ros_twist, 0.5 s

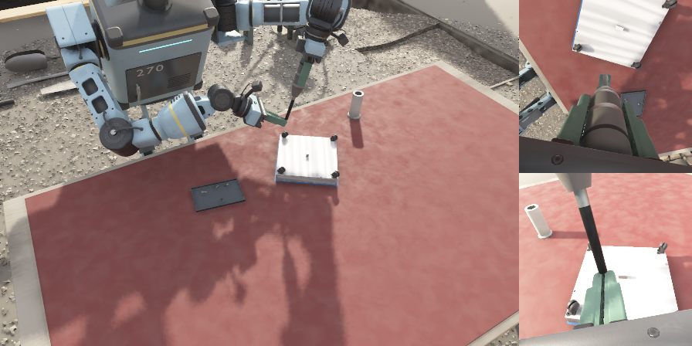R 502 236 144, 36 81 -47, 93 -34 13, 1. L 505 290 281, 1 -30 -95, 88 -45 15, 36. Base. Camera 1362 -310 909, -63 34 -70, 47 88 1

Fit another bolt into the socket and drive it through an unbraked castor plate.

right_twist: {linear: {x: 0.000, y: -0.004, z: -0.012}, angular: {x: 0.00, y: 0.00, z: 0.00}}
right_gripper: {position: 0.000}
left_twist: {linear: {x: 0.000, y: 0.000, z: 0.000}, angular: {x: 0.00, y: 0.00, z: 0.00}}
left_gripper: {position: 0.001}
cmd_vel: {linear: {x: 0.000, y: 0.000}, angular: {z: 0.000}}
